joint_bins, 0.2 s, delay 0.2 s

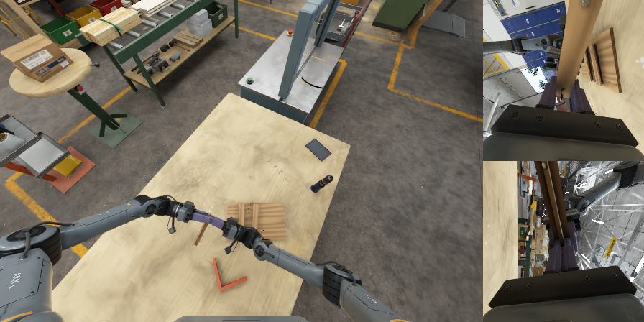R joints 8 14 -76 67 17 47 88, 303 140 165, 37 89 26, -46 -7 89, 5. L joints 45 53 -100 84 -20 56 82, 307 152 168, -22 -96 -20, 47 8 -88, 28. Torso joints 579. Base. Head 0 64. Camera 222 0 930, 44 0 -90, 0 -100 0

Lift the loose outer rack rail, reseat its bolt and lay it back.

128 128 128 128 128 128 128 18 128 128 128 128 128 128 128 0 128 128 128 128 128 128
